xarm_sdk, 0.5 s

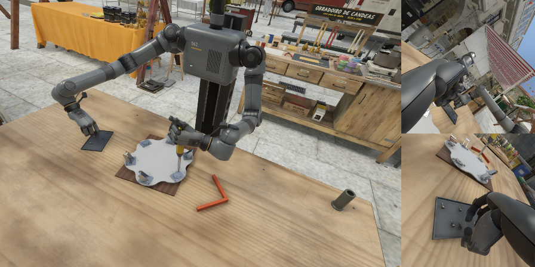R 599 -351 29, 1 2 -100, 10 99 3, 2, tips 17 33 108, 25 60 109, 6 44 75, -13 40 67. L 532 75 253, -36 -92 14, -93 35 -14, 0, tips 70 -93 79, 24 -37 70, 6 -36 68, -12 -33 65. Camera 1036 405 690, -72 -30 -63, -46 88 11
right.set_servo_cartesian([598.7, -351.5, 28.9, 178.5, 0.2, 174.2])
right.set_gripper_position(21)
right.move_thumb(17.5, 32.7, 107.6)
right.move_index(25.1, 59.6, 108.7)
right.move_middle(5.6, 43.6, 74.9)
right.move_ring(-13.1, 40.1, 66.6)
left.set_servo_cartesian([532.0, 75.4, 253.1, -44.9, -78.8, 113.9])
left.set_gripper_position(0)
left.move_thumb(69.5, -93.4, 79.4)
left.move_index(24.1, -37.4, 69.7)
left.move_middle(5.6, -36.1, 68.5)
left.move_ring(-12.5, -32.9, 64.6)

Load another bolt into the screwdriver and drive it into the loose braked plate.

right.set_servo_cartesian([598.5, -351.5, 29.1, 178.5, 0.2, 174.2])
right.move_thumb(17.4, 33.0, 107.4)
right.move_index(25.3, 58.9, 108.8)
right.move_middle(5.6, 43.6, 75.0)
right.move_ring(-13.3, 40.6, 66.3)
left.set_servo_cartesian([531.7, 75.6, 247.6, -46.5, -79.1, 115.5])
left.move_thumb(66.9, -94.7, 78.9)
left.move_index(24.1, -38.6, 65.1)
left.move_middle(5.6, -38.3, 62.8)
left.move_ring(-12.5, -35.8, 59.9)
